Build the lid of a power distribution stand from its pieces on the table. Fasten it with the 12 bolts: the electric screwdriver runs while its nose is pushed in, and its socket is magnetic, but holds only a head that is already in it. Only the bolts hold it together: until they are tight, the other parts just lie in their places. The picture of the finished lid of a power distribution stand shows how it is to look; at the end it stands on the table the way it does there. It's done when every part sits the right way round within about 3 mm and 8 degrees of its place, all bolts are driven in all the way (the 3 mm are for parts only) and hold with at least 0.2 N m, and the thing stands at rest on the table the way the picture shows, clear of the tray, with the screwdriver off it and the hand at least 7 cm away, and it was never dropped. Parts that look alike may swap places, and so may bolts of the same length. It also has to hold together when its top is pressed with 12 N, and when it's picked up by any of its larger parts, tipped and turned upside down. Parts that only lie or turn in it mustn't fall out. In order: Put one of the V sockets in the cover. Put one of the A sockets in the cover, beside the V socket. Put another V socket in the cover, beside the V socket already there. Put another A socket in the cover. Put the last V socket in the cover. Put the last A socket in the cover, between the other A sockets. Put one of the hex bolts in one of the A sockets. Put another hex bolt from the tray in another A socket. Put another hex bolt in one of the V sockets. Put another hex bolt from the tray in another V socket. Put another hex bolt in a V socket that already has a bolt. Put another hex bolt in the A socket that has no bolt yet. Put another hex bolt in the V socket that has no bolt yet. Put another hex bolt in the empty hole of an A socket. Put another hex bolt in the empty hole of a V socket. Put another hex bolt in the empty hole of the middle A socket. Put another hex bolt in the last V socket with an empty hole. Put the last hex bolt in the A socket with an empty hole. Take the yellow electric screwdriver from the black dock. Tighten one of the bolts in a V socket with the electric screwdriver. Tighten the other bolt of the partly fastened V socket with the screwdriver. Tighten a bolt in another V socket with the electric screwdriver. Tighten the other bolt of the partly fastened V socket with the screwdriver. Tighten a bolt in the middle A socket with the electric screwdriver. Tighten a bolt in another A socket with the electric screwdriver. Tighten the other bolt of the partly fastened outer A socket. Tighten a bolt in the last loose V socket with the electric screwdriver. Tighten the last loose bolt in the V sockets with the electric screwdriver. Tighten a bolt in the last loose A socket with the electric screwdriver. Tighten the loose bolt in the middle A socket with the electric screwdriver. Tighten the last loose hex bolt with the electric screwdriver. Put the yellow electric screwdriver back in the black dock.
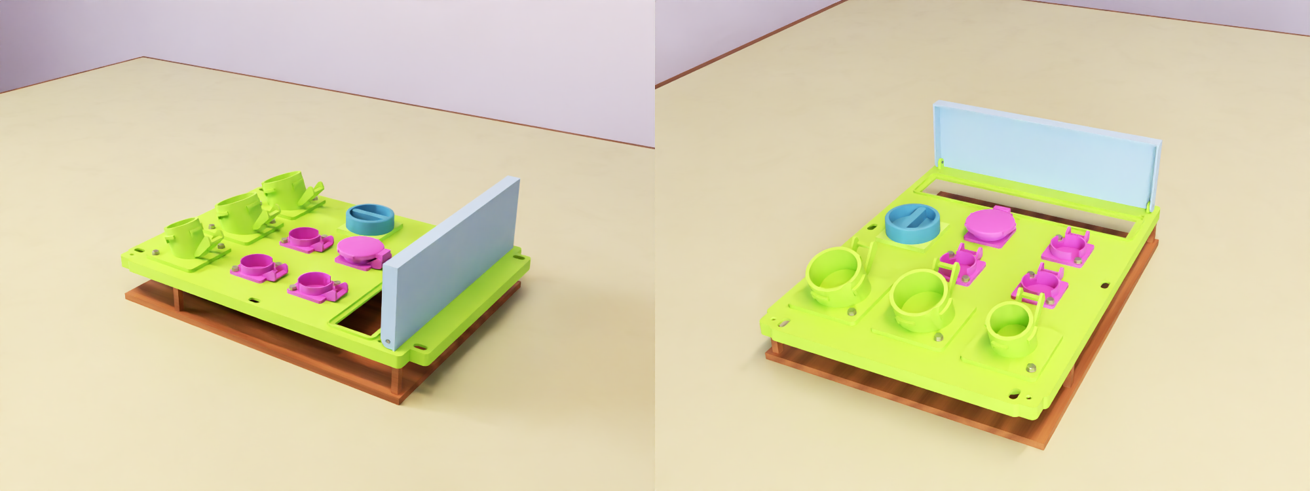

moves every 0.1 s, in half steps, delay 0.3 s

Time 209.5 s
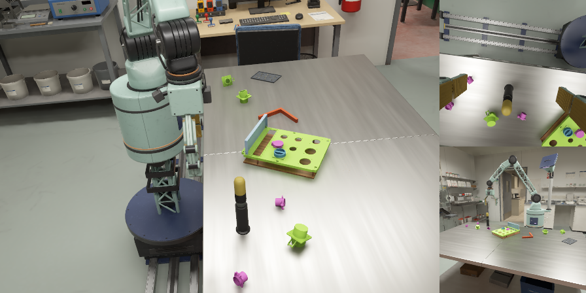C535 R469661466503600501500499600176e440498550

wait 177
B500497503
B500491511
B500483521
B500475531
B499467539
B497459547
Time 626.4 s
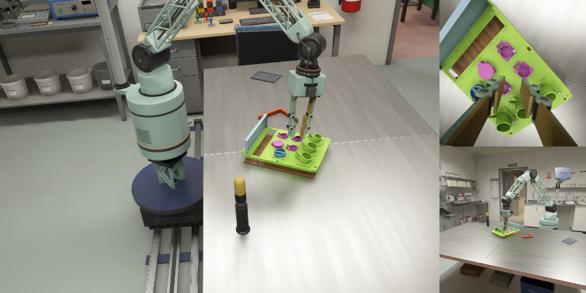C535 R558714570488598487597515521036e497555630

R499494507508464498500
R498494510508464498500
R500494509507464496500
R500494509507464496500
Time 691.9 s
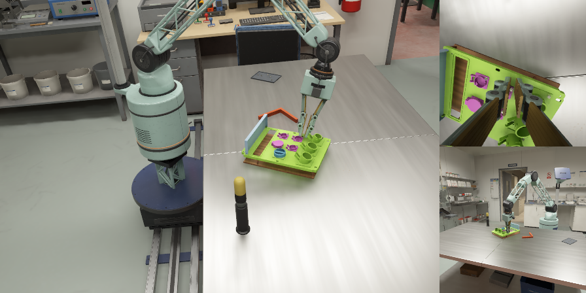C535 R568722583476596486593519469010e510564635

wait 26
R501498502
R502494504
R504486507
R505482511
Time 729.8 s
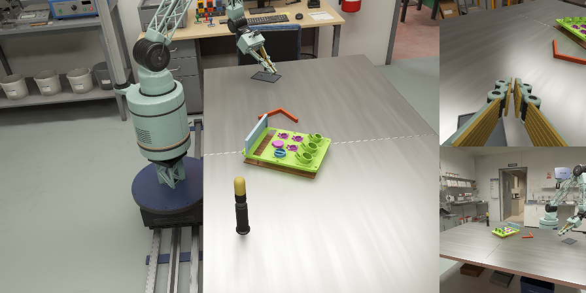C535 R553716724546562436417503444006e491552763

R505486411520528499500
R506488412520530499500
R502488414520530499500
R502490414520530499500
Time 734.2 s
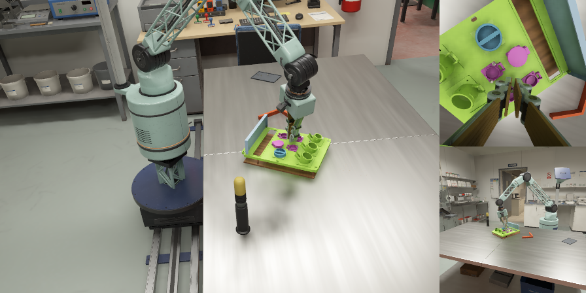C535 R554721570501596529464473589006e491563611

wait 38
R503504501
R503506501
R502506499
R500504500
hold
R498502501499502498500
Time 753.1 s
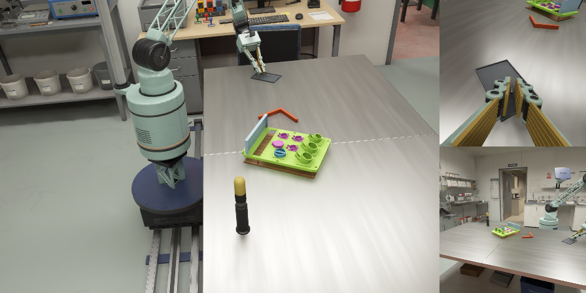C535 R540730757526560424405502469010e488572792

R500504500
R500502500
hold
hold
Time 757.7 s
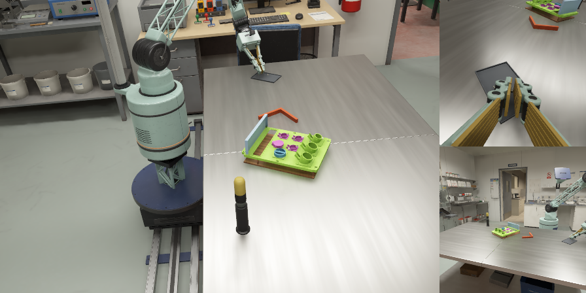C535 R540727756526560425405502469006e487569790

R511476392514530511500
R511480392516528510500
R510484394518528509500
R509486397517528507500
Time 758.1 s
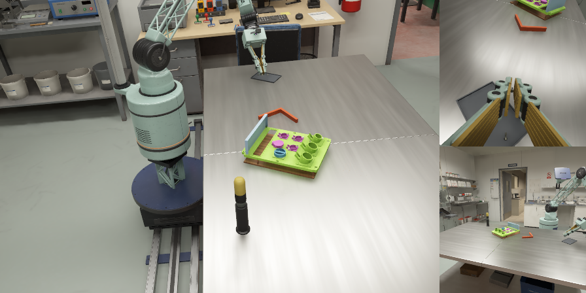C535 R541721737511567427401498484006e493559771

R510486399518528505500
R509488402519526502500
R508488404521524501500
R507486405520524499500
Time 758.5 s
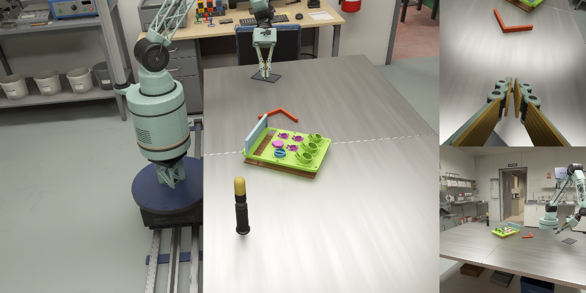C535 R543718714491577436400492504006e500550746

R508486404519524497500
R507486405521524496500
R507488405520524495500
R508488404521524492500
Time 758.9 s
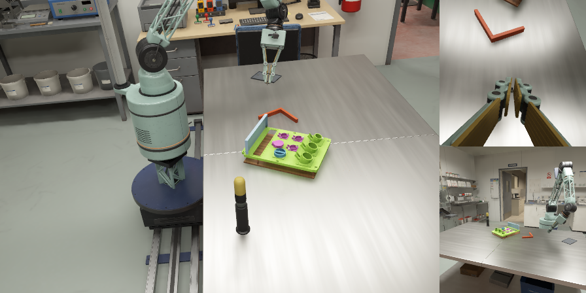C535 R545715694479585452403488521006e502544722

R510492403518522491500
R511494401517522489500
R510494399515522486500
R510492394514520484500
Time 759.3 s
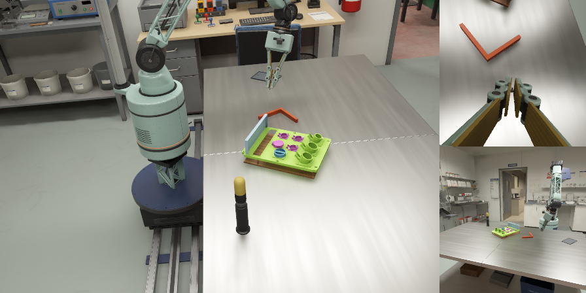C535 R546713674475592470408487536006e499539700

R509492393513520482500
R508492391513518482500
R507492394511518481500
R507492394508518480500
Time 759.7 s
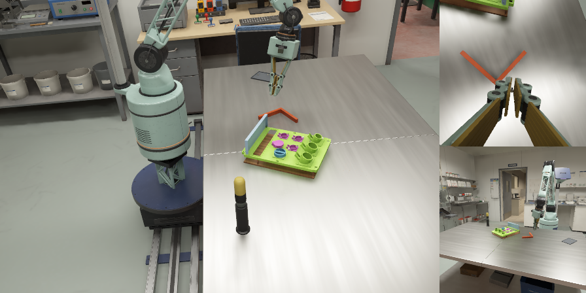C535 R548712652479597487414488549006e494537680

R507494394505516479500
R508496391504514480500
R509498393502514481500
R509498393500514482500
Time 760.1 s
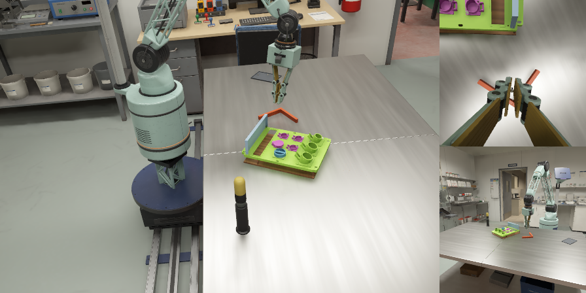C535 R549710630491600499420493560006e487535662

R510498394497512481500
R511498392497512481500
R513500391496512482500
R515500390494510483500
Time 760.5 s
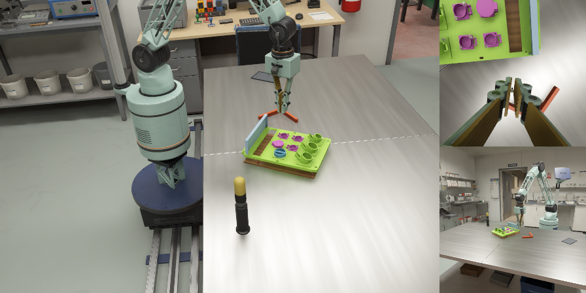C535 R551710607504600504426500568006e482536648

R514504393492510484500
R514504393490510485500
R511508392490510485500
R513512391490508485500
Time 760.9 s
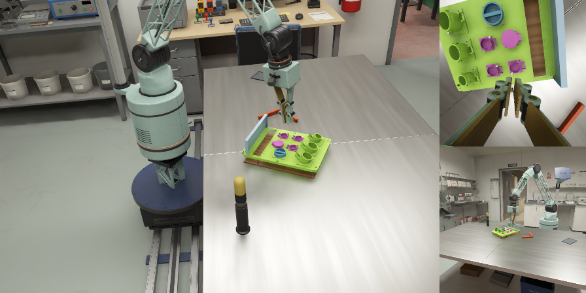C535 R553709584516599503433509573006e478539636

R514516397491506487500
R515516412491506491500
R514524444492506493500
R516530479
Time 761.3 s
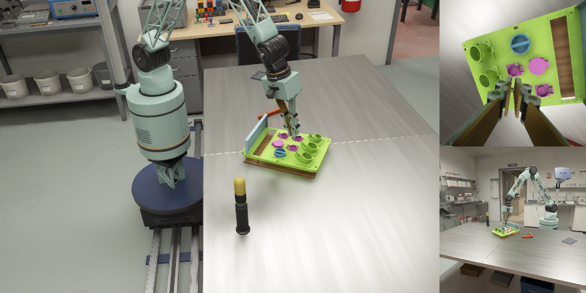C535 R555711561525597497439518577006e476543624

R515528499
R511522508
R506514508
R504512504
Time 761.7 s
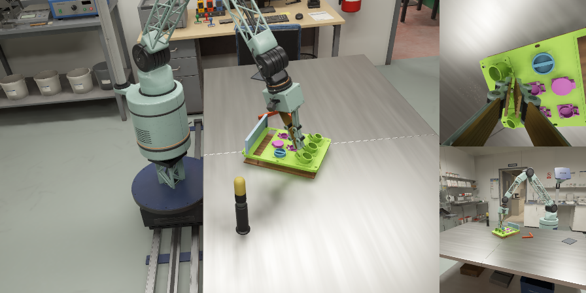C535 R558715548530595493443524578006e477549616

R504508503
hold
hold
hold
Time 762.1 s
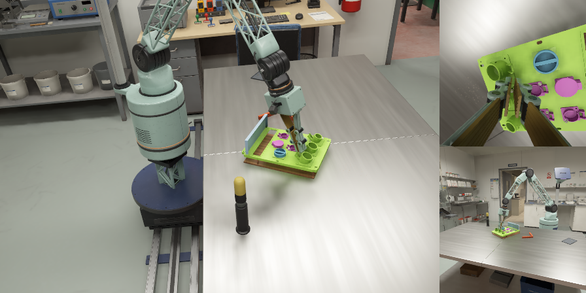C535 R559719549530595492443525578006e480551616

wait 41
R503504501
R505508502
R503510501
R500508500
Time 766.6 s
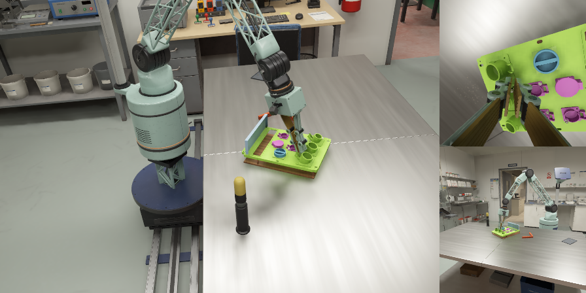C535 R559719549530595492443525578006e480551616

R500504500
R500504500
R498504501
R498504501503498501500
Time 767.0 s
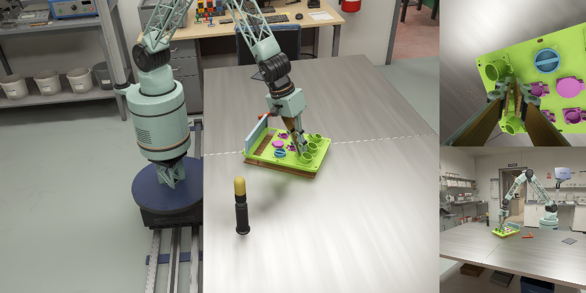C535 R560721549530595492443525578006e481552616

R500502500506498499500
R500500500508498498500
R500500500506500499500
R502500499507500501500
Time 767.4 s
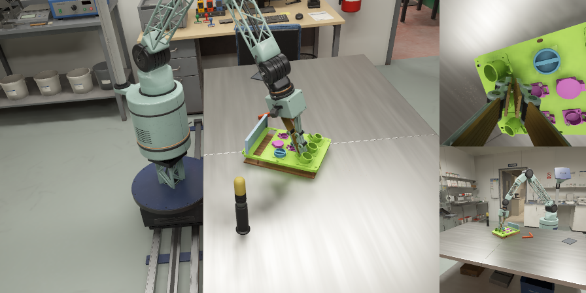C535 R560722549530595493442524578006e481552615

R504502498512500510500
R505502497518500518500
R506504495521500523500
R504502494518500522500
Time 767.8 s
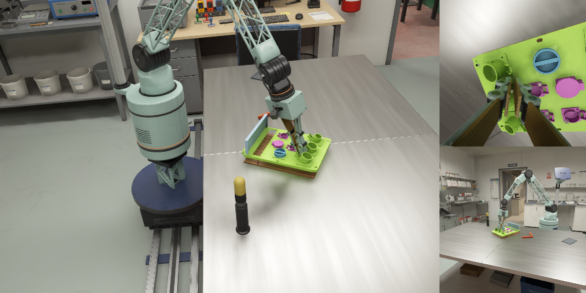C535 R560722549530595497442521579006e481554613

R503502496511500513500
hold
hold
hold
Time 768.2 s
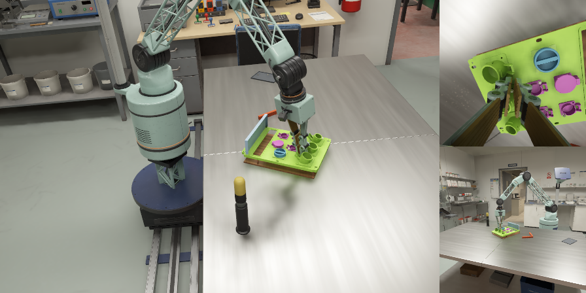C535 R561722548517598510440502580006e486561608

hold
hold
hold
hold
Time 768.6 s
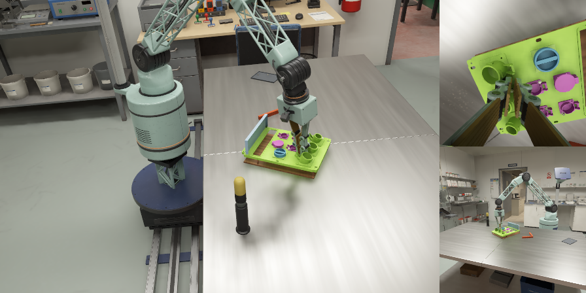C535 R561722548515598511441500580006e487562608

hold
R500500500500500500514
R500500500500500500504
hold
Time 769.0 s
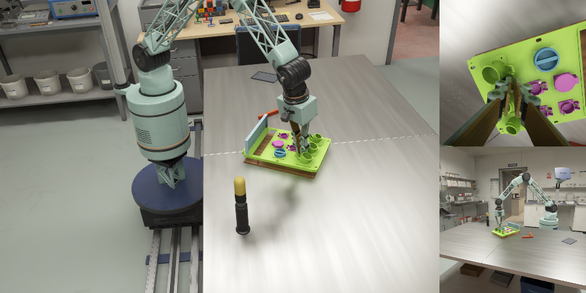C535 R561722548515598511440500580006e487562608

hold
hold
hold
hold
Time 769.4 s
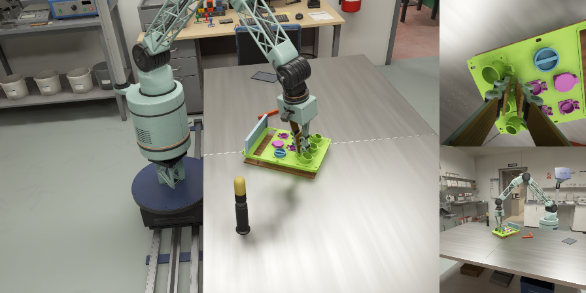C535 R561722548515598511440500580010e487562608

hold
hold
hold
hold
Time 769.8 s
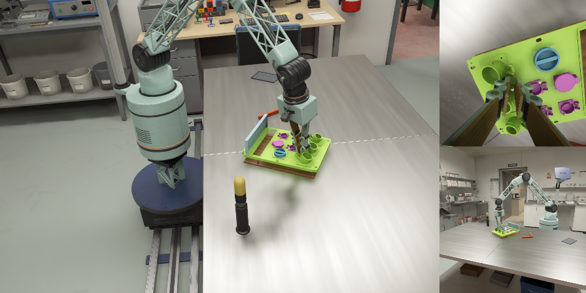C535 R561722548515598511440500580010e487562608

hold
hold
hold
hold
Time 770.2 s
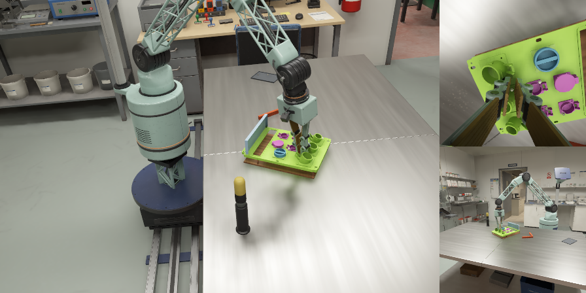C535 R561722548515598511440500580010e487562608

hold
hold
hold
hold
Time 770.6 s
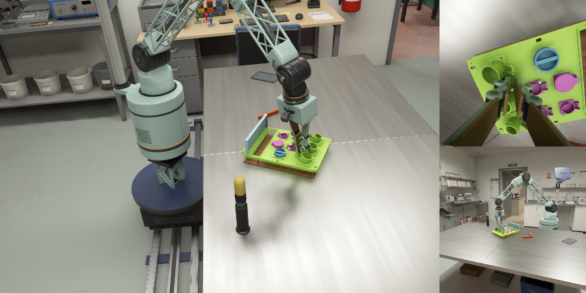C535 R561722548515598511440500580010e487562608

hold
hold
hold
hold
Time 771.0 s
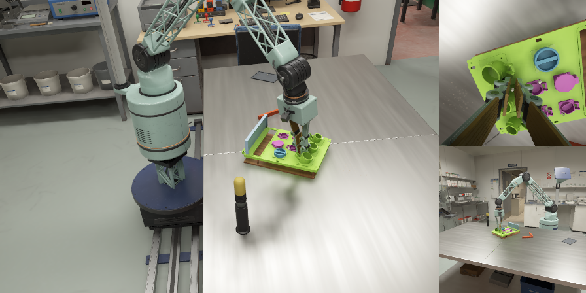C535 R561722548515598511440500580010e487562608

hold
hold
hold
hold
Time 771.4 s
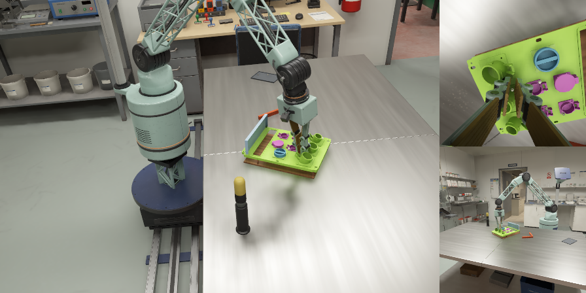C535 R561722548515598511440500580010e487562608

R497496499
R496490496
R493484495
R492480493
R490476494
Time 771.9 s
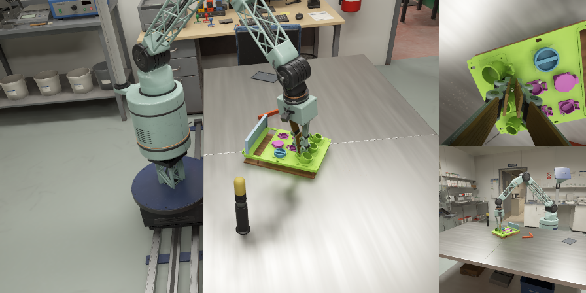C535 R561722548515598511440500580010e487562608

R490472498
R495468525496496502500
R503464555491490500500
R509466585487486500500
